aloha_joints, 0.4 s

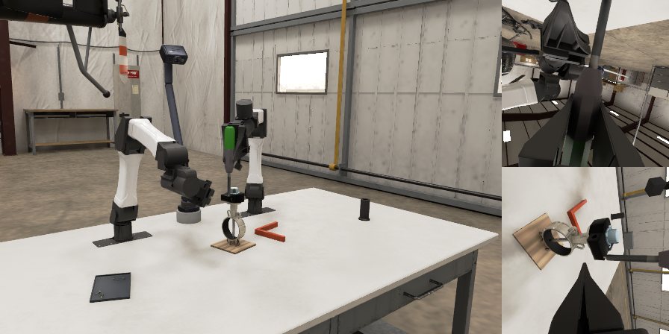R joints 4 15 93 72 27 4, 347 -127 191, -6 89 -46, 2 46 89, 0. L joints 46 -3 94 17 80 -3, 367 -57 307, 52 -79 -31, 83 55 -1, 30. Camera 1438 -815 511, -77 61 -17, 62 79 2
[0.804, -0.047, 1.637, 0.297, 1.397, -0.051, 0.40, 0.069, 0.266, 1.616, 1.250, 0.478, 0.062, 0.00]

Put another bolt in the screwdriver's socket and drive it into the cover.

[0.805, -0.059, 1.666, 0.270, 1.399, -0.051, 0.27, 0.145, -0.023, 1.922, 0.792, 0.461, 0.370, 0.00]
